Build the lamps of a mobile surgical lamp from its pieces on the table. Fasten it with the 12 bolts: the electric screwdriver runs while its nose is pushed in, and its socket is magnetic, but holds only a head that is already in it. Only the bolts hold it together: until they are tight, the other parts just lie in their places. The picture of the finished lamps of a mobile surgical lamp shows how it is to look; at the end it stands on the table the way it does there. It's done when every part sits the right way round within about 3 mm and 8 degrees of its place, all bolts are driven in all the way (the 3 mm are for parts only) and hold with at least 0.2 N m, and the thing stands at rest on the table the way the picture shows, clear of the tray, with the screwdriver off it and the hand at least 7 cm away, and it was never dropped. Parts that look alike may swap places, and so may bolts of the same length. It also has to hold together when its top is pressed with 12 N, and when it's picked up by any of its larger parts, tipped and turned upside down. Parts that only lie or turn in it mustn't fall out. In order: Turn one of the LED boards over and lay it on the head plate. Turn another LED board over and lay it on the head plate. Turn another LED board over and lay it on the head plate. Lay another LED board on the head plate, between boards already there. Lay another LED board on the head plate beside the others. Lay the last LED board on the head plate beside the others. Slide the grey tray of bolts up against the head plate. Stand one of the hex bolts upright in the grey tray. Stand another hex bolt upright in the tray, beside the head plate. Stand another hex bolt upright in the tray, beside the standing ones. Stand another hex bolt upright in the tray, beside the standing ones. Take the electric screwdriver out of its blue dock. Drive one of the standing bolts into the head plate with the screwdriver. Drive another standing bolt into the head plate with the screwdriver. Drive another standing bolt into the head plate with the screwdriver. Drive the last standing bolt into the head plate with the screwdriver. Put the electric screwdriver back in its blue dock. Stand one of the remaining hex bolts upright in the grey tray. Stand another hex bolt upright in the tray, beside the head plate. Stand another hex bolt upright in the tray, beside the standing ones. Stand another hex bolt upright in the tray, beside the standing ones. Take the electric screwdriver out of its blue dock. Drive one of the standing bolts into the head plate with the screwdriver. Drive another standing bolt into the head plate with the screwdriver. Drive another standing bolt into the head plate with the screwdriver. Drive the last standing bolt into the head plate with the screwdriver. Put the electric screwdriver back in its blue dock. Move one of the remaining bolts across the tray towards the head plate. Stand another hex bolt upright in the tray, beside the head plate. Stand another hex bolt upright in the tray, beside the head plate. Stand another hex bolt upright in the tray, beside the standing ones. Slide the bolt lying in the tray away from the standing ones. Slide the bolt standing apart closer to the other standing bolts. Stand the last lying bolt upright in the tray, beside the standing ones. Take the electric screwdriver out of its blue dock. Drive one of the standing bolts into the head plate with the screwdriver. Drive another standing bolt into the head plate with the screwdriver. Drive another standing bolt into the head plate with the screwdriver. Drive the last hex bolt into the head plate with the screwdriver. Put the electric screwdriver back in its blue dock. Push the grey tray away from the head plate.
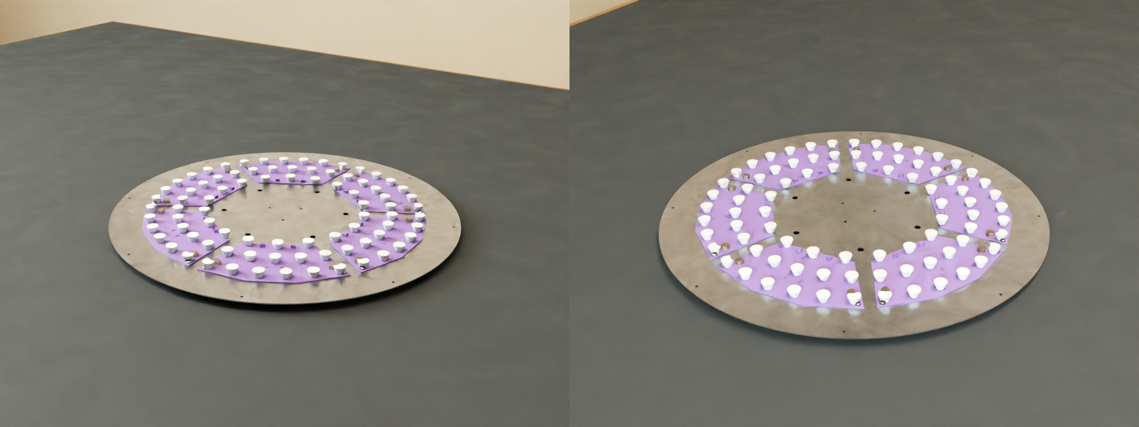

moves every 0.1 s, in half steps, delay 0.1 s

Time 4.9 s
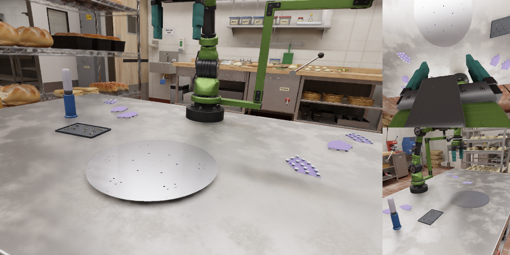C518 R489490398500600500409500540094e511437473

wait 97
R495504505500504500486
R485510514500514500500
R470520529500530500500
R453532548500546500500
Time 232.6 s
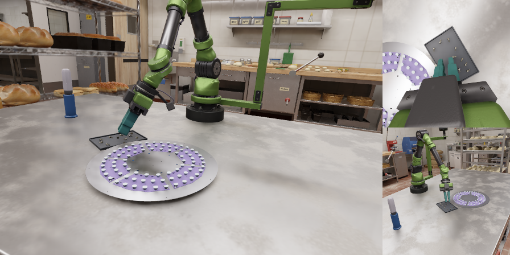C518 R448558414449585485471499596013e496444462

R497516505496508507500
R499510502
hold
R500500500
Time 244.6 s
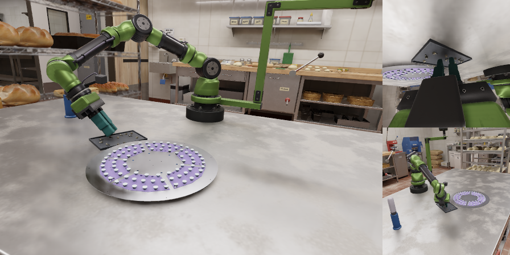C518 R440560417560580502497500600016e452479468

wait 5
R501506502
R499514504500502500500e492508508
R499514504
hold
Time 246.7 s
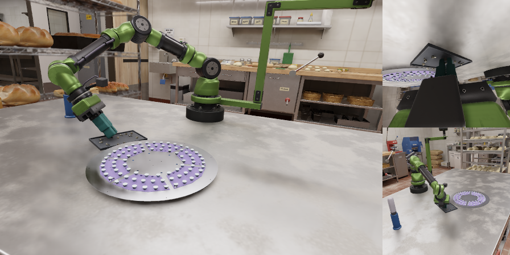C518 R440562418560580501498500600006e451480469

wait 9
R502490499501496502500
R508478500500494506500
R522476498497482519500
R540486495495464536500
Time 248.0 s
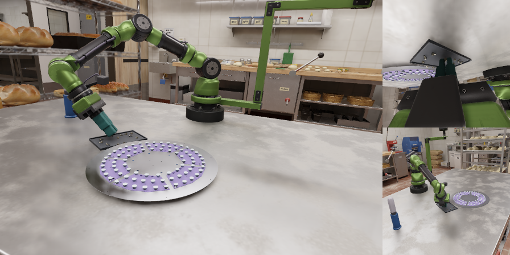C518 R442559418557582503494500600006e454474469

R556494491492452548500
R560496486485448552500
R560498484480450549500
R555502483478454543500
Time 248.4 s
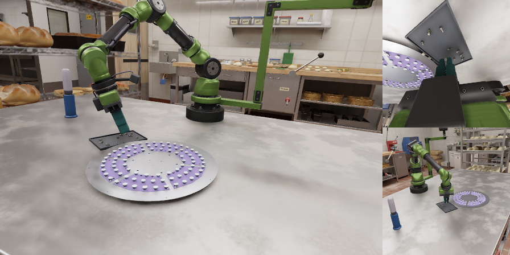C518 R452558416527596510464500593006e466460469

R544508486482464532500e545462506
R527516493488478518500
R512516497494490508500
R504508499
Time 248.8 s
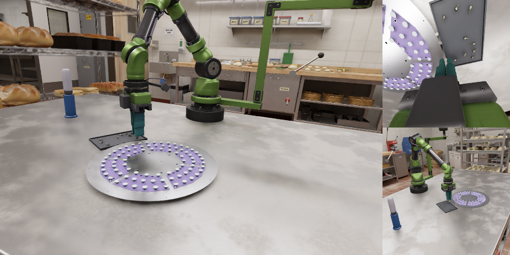C518 R461560413501600501440500580006e476451470

hold
hold
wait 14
R498502499
R495510497
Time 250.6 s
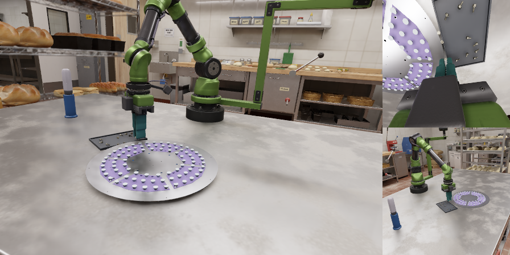C518 R462561413500600500440500580006e476451469

R494514493
R491508490
R487502489
R485502490
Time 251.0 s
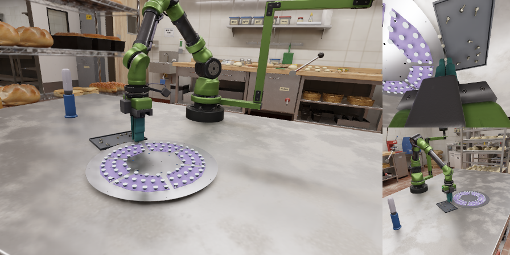C518 R461563412500600500439500580006e475453468

R485500490
R485500490
R488500493
R493500496
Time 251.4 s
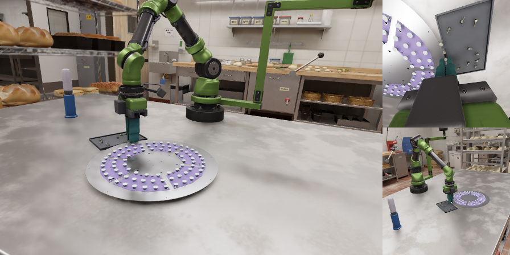C518 R457563410500600500440500580006e473455466

hold
hold
hold
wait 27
R500500500499500498503
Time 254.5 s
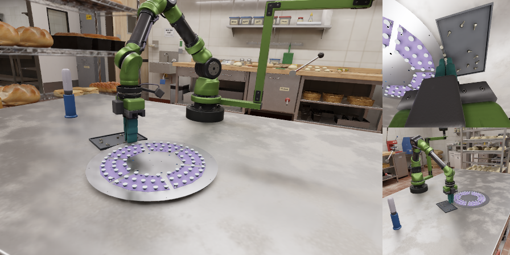C518 R456563409500600500439500580006e473455466

hold
R500498500
R502492499
R500486500502496499507
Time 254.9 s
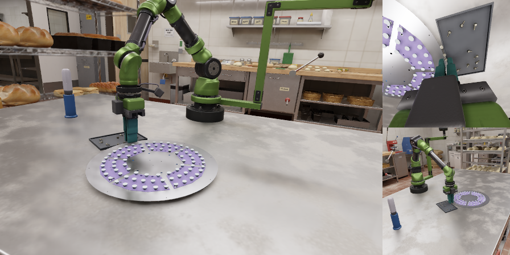C518 R456562409500600500439501580009e472455467

R497478503505488497500
R493478506511474489500
R487486514520452482500
R482494519527434478500
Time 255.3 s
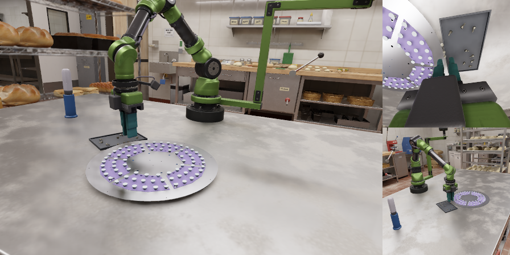C518 R455558410506600506428500570016e472455467

R477498523534426480500
R474498526537422484500
R472496526539422490500
R470496527540424495500e512528453
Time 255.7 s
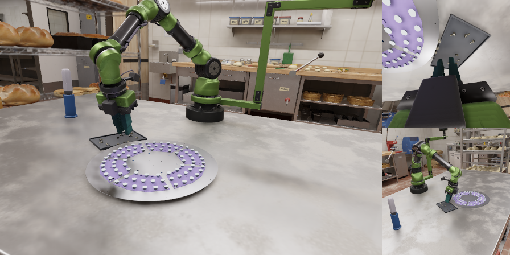C518 R450557415507593535402500521016e468464460

R471496522537430500500
R473502516530442504500
R484514510519462503500
R493520506511482501500
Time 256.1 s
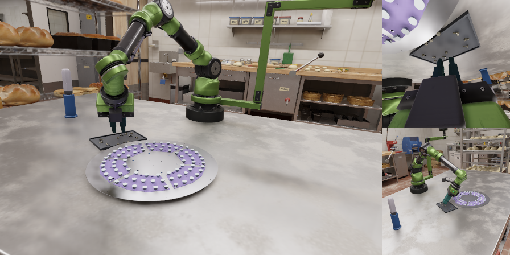C518 R444557419485582556404500474016e471468451

R499514502
hold
R500500500
hold
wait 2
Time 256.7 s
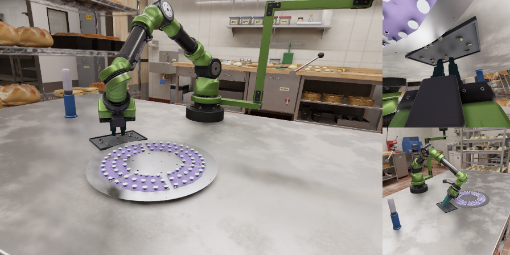C518 R444560420482580557405501469016e472470449

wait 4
R499506498
R498516499501498502500
R498514499
hold
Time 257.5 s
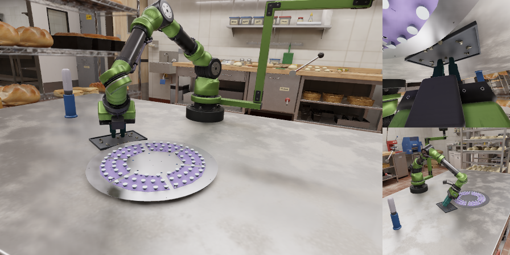C518 R444562420481580557405500469016e472471448

hold
R500500500500500500497
hold
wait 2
R500500500500500500497
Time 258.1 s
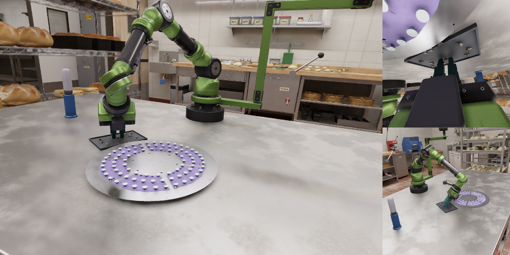C518 R443562420481580557405500469013e472471448

hold
R500500500500500500497
hold
hold
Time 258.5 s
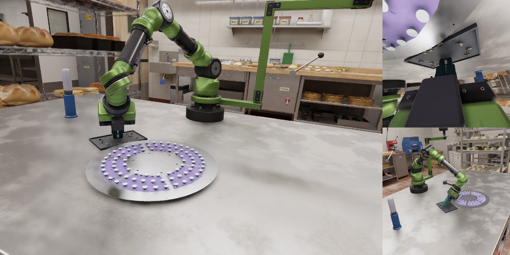C518 R443562420481580557405500469006e472471448

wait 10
R502494499498504499500
R506478498493512498500
R517472495485528498500
R531484492474552497500
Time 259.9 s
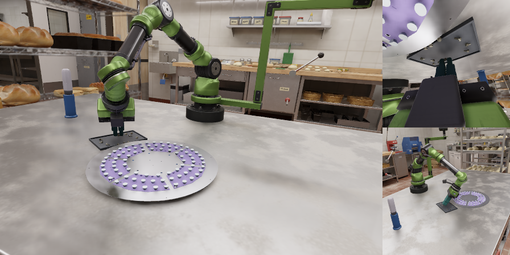C518 R444559419486582555403500475006e472470449

R541494489467570499500e476478550
R544498486461578502500
R541496485461580508500
R537496484462580514500
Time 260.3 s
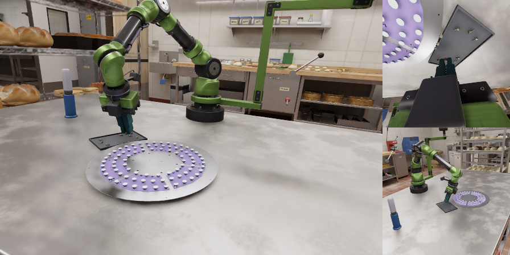C518 R454557416510595529406499534006e468461462

R535498484465578518500
R532500487471576522500
R526504489477564521500e534464520
R516514491485540514500
